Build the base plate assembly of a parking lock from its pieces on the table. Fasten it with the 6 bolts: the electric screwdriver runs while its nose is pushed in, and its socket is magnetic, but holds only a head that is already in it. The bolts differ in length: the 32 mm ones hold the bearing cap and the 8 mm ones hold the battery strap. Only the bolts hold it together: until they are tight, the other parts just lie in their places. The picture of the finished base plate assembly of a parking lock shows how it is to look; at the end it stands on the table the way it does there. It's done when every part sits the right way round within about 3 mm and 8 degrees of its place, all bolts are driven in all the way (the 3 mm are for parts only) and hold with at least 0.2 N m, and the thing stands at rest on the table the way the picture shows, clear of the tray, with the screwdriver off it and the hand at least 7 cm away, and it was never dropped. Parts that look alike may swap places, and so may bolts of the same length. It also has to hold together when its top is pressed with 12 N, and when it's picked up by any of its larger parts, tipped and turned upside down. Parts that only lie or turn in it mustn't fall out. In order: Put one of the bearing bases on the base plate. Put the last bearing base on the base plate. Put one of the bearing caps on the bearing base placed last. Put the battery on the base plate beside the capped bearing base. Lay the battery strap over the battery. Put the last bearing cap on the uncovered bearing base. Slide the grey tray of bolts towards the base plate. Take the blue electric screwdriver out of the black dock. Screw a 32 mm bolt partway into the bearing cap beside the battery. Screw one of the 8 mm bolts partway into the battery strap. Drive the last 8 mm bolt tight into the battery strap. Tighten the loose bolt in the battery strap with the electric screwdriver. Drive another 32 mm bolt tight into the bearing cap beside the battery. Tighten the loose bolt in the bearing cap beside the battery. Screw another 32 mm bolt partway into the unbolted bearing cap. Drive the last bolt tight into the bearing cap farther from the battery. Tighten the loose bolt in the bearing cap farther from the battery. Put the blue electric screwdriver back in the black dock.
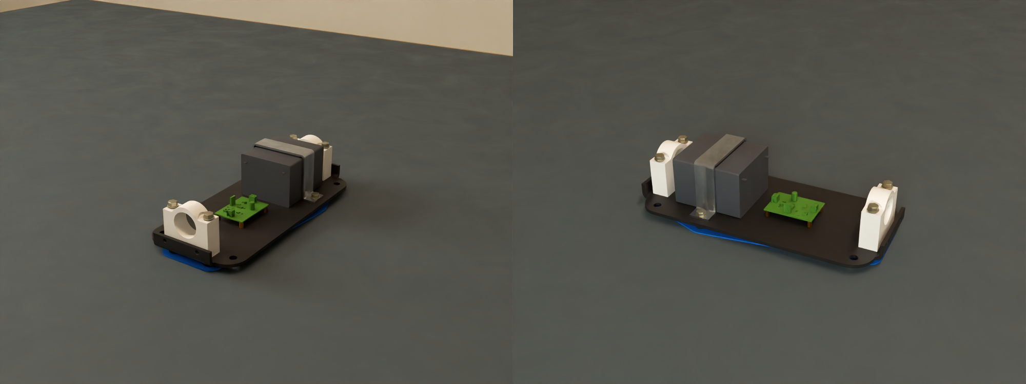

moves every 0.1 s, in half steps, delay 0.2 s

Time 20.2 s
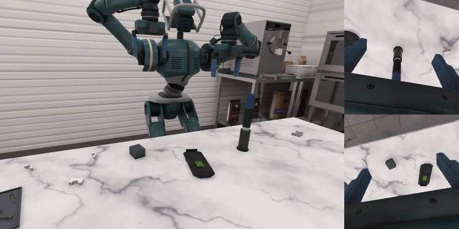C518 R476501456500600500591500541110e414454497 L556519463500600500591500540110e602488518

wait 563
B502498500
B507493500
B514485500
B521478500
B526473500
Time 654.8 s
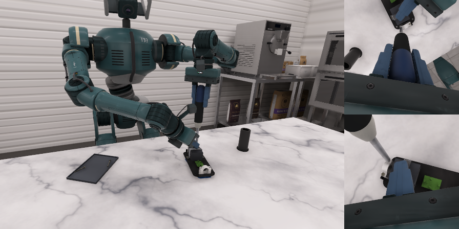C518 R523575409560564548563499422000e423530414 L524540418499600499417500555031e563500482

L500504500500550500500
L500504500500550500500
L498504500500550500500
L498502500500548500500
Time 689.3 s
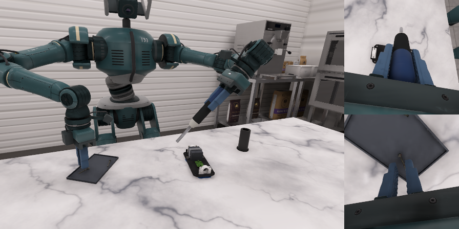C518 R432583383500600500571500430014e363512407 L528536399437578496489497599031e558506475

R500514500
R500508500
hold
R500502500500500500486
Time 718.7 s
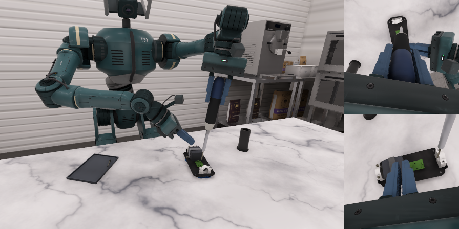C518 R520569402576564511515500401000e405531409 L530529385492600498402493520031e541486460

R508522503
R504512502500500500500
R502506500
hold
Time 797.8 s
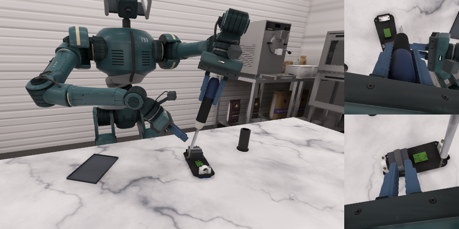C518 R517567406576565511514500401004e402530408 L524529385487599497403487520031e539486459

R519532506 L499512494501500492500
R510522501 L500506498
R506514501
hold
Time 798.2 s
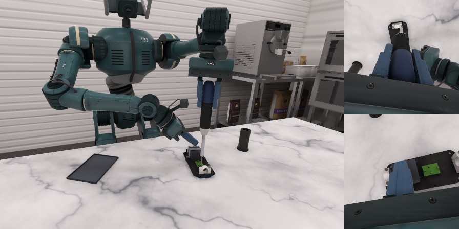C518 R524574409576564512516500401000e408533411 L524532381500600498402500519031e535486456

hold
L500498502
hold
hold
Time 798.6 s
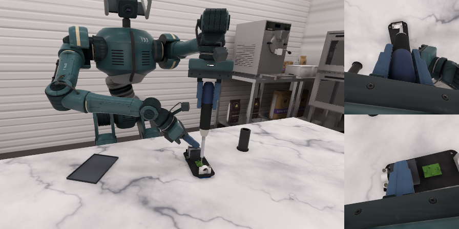C518 R524575408576564512515500401000e408534411 L524532381500600498402500519031e535486456

hold
hold
hold
hold
hold
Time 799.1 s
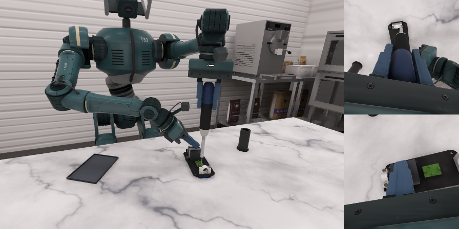C518 R524575408576564512515500401000e408534411 L524532381500600498402500519031e535486456

hold
hold
hold
hold
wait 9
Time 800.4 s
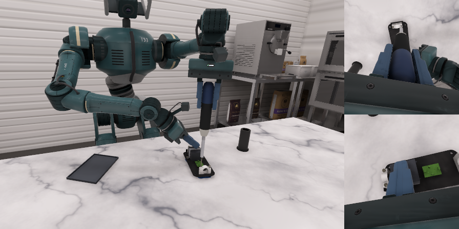C518 R524575408576564512515500401000e408534411 L524532381500600498402500519031e535486456

hold
hold
hold
hold
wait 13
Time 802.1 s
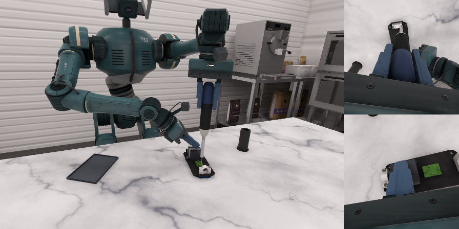C518 R524575408576564512515500401000e408534411 L524532381500600498402500519031e535486456

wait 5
L500500500
L500502500
L500504500
L498504502
L500502502
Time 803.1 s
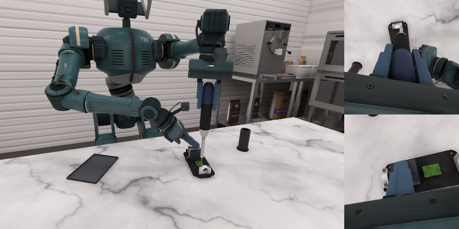C518 R524575408576564512515500401000e408534411 L524533381500600498402500519031e535486456

L500502500
L500502500
L500502500
L500504500
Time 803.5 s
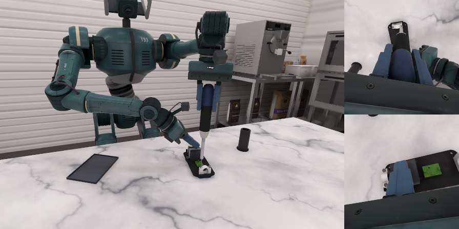C518 R524575408576564512515500401000e408534411 L524534381500600498402500519031e535486456

L500504500
L500504500
L500504500
L498506500
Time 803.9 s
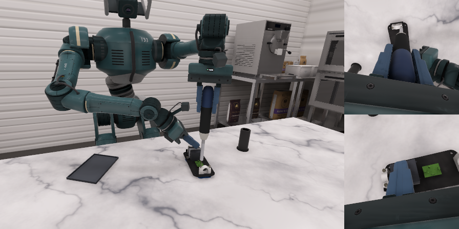C518 R524575408576564512515500401000e408534411 L524535381500600498402500519031e535487456

L498506500
L500508500
L500508500
L500508500
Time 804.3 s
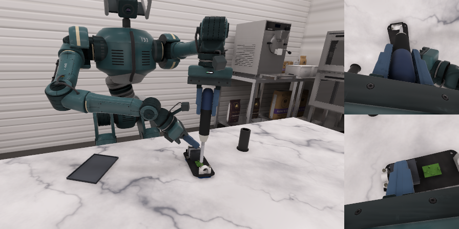C518 R524575408576564512515500401000e408534411 L523537381500600498402500519031e535488456

L500506500
L500506500
L500504500
L500502500
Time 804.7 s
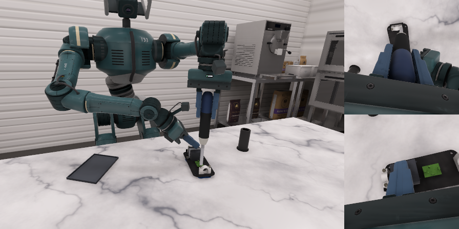C518 R524575408576564512515500401000e408534411 L524539381500600498402500519031e535489456

L500502500
L500504500
hold
L500498500
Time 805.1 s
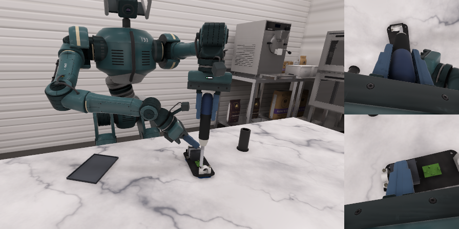C518 R524575409576564512515500401000e408534411 L524540381500600498402500519031e535490456

hold
hold
hold
hold
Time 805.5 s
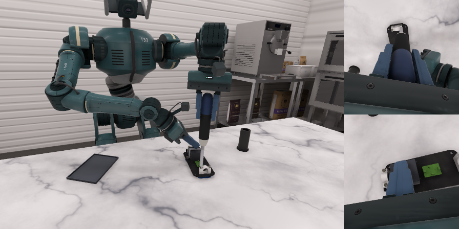C518 R524575408576564512515500401000e408534411 L524540381500600498402500519031e535489456

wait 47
L500498502
hold
hold
L502498500
L500498498
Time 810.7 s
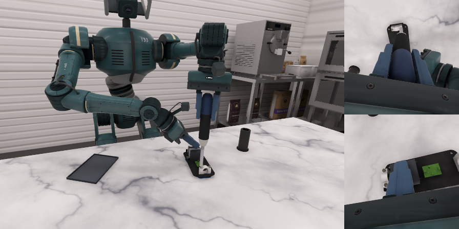C518 R524575408576564512515500401000e408534411 L524540381500600498402500519031e536490456

hold
L498498500
L498498502
hold
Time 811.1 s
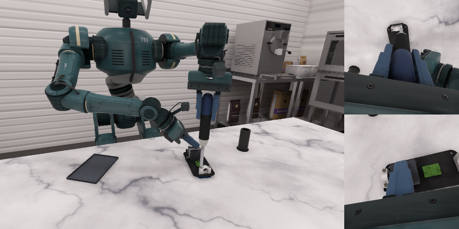C518 R524575408576564512515500401000e408534411 L524540381500600498402500519031e535490456

L500500500
hold
L500502500
hold
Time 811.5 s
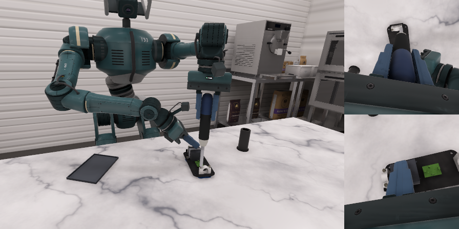C518 R524575408576564512515500401000e408534411 L524540381500600498402500519031e536490456

hold
L500498500
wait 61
L500504500
L500510500
L500514500
L500514500
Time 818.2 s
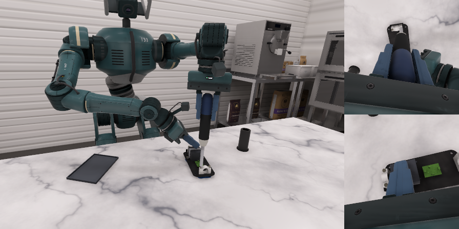C518 R524575409576564512515500401000e408534411 L524540381500600498402500519031e535490456

hold
L500512500
L500514500
hold
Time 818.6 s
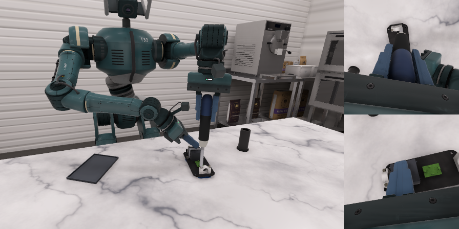C518 R524575409576564512515500401000e408534411 L523541381500600498402500519031e535490456

hold
L500514500
hold
L500514500
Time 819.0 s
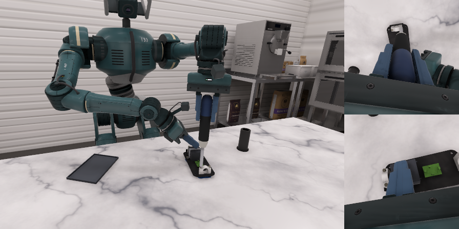C518 R524575409576564512515500401000e408534411 L523541381500600498402501519031e536490456

hold
L500514498
L500516498
hold
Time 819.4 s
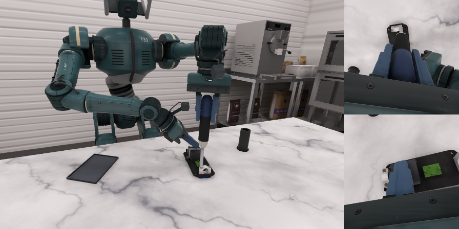C518 R524575409576564512515500401000e408534411 L523541381500600498402501519031e536490456

L500514500
hold
L500516500
hold
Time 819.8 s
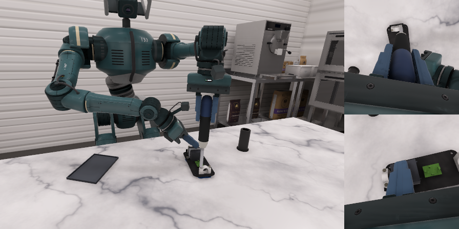C518 R524575409576564512515500401000e408534411 L523541381500600498402501519031e535490456

hold
hold
hold
hold
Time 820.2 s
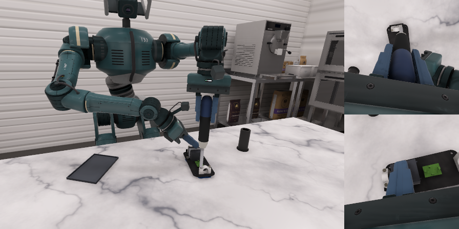C518 R524575409576564512515500401000e408534411 L523542381500600498402501519031e535490456

hold
hold
L500516500
hold
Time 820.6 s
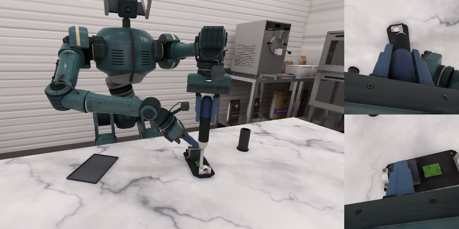C518 R524575409576564512515500401000e408534411 L523542381500600498402501519031e535491456

hold
hold
hold
hold
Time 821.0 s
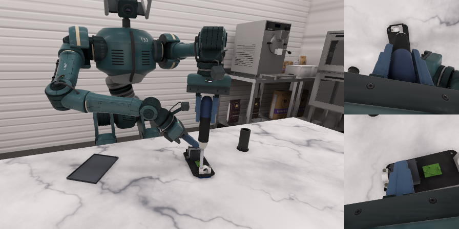C518 R524575409576564512515500401000e408534411 L523542381500600498402501519031e536491456

hold
hold
L500516498
hold
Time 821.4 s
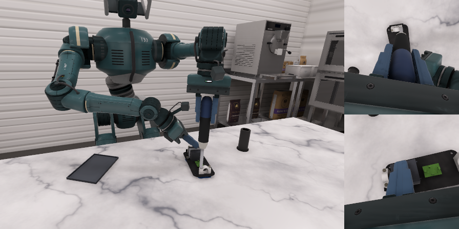C518 R524575409576564512515500401000e408534411 L523542381500600498402501519031e536491456

hold
hold
hold
hold
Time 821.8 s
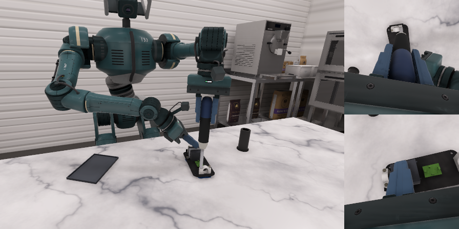C518 R524575409576564512515500401000e408534411 L523542381500600498402501519031e535491456

hold
L500516500
hold
hold
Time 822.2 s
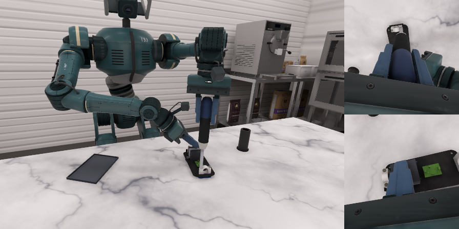C518 R524575409576564512515500401000e408534411 L523542381500600498402501519031e535491456

hold
hold
hold
hold
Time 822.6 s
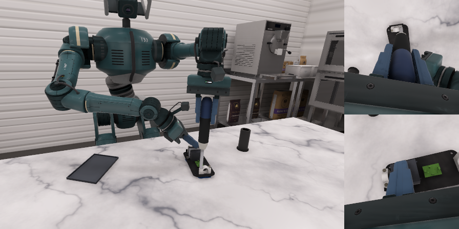C518 R524575409576564512515500401000e408534411 L523543381500600498402501519031e536491456

hold
hold
L500514500
L500516500
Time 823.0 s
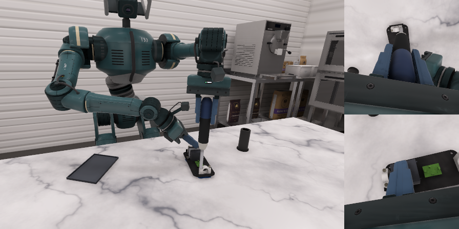C518 R524575409576564512515500401000e408534411 L523543381500600498402501519031e535491456

hold
hold
L500514500
hold
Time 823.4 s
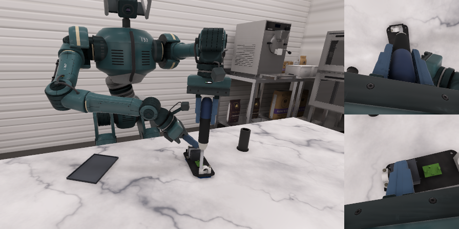C518 R524575409576564512515500401000e408534411 L523543381500600498402501518031e536491456

hold
L500516498
hold
hold
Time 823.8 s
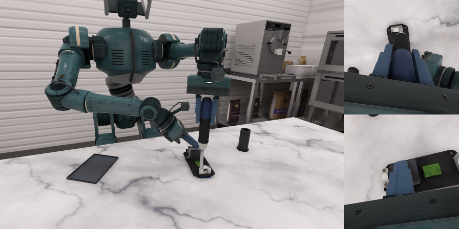C518 R524575409576564512515500401000e408534411 L523543381500600498402501519031e536491456

L500514500
hold
hold
hold
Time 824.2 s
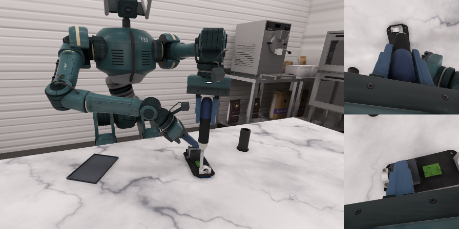C518 R524575409576564512515500401000e408534411 L523543381500600498402501519031e535491456

hold
hold
Le502516500
hold
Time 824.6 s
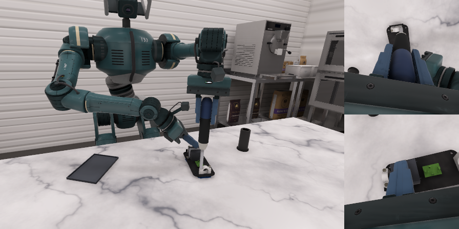C518 R524575409576564512515500401000e408534411 L523543381500600498402501519031e536491456

hold
hold
hold
hold
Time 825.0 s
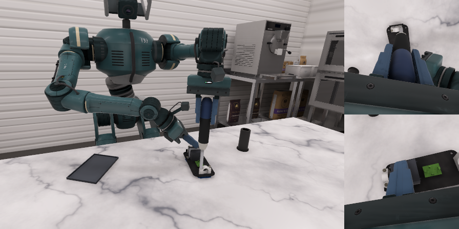C518 R524575409576564512515500401000e408534411 L523543381500600498402501519031e535492456

hold
hold
hold
hold
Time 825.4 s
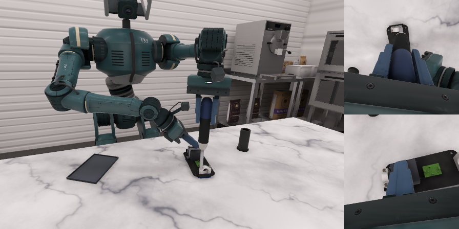C518 R524575409576564512515500401000e408534411 L523543381500600498402501519031e535492456

hold
hold
hold
hold
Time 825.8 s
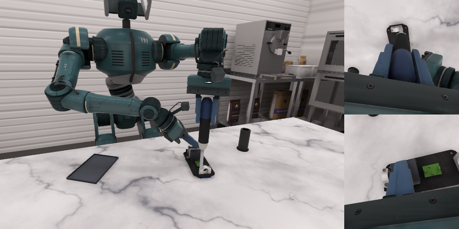C518 R524575409576564512515500401000e408534411 L523543381500600498402501519031e535492456

hold
hold
hold
hold
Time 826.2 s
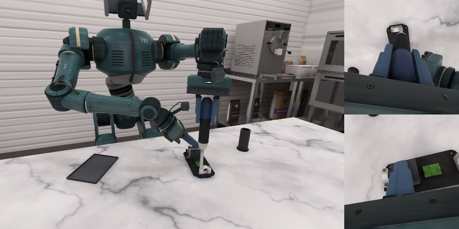C518 R524575409576564512515500401000e408534411 L523543381500600498402501519031e535492456

hold
hold
hold
hold
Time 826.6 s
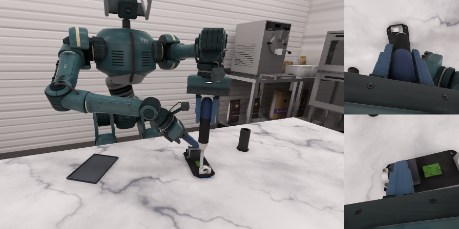C518 R524575409576564512515500401000e408534411 L523543381500600498402501519031e535492456

hold
hold
hold
hold
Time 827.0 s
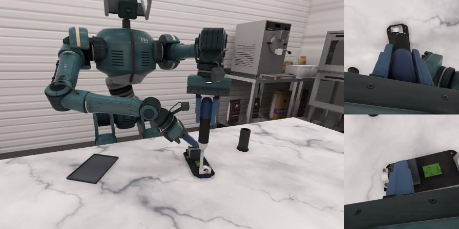C518 R524575409576564512515500401000e408534411 L523543381500600498402501519031e535492456

hold
hold
hold
hold
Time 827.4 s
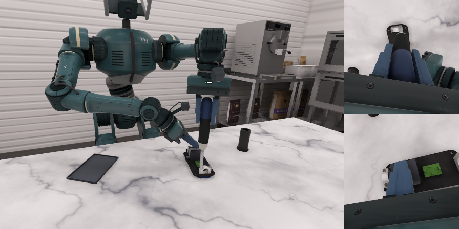C518 R524575409576564512515500401000e408534411 L523543381500600498402501519031e535492456

hold
hold
hold
hold
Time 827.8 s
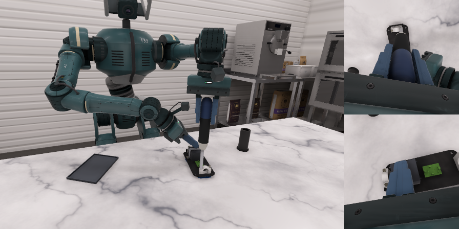C518 R524575409576564512515500401000e408534411 L523543381500600498402501519031e535492456

hold
hold
hold
hold
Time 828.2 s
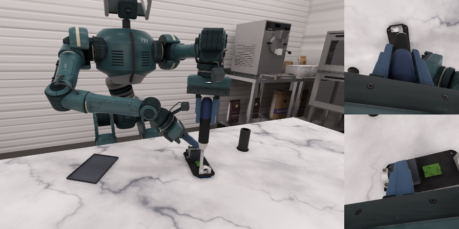C518 R524575409576564512515500401000e408534411 L523543381500600498402501519031e535492456

hold
hold
hold
hold
